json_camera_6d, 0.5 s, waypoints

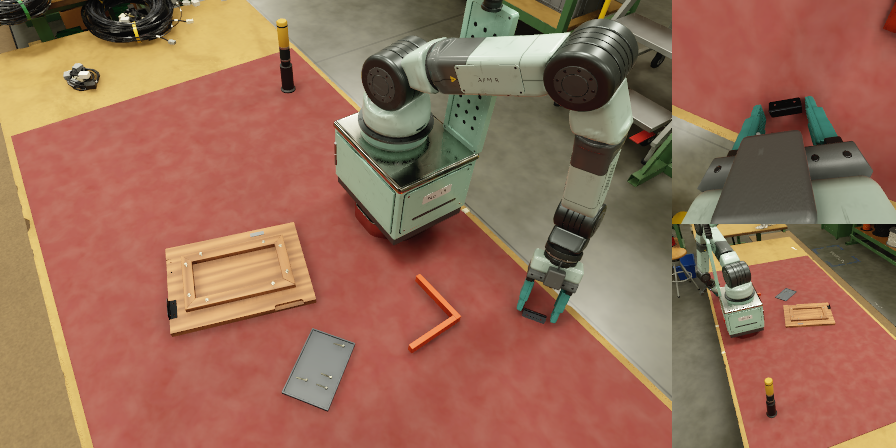R 424 179 1042, -18 88 44, -90 -32 29, 58. Camera 1690, -1 -65 -76
{"arm": {"position": [0.424, 0.179, 1.042], "rotation": [-0.396, 0.342, -0.852, -0.901, -0.325, 0.288], "gripper": 0.058}}

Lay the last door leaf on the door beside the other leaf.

{"arm": {"position": [0.423, 0.181, 1.044], "rotation": [-0.395, 0.342, -0.853, -0.901, -0.323, 0.288], "gripper": 0.058}}
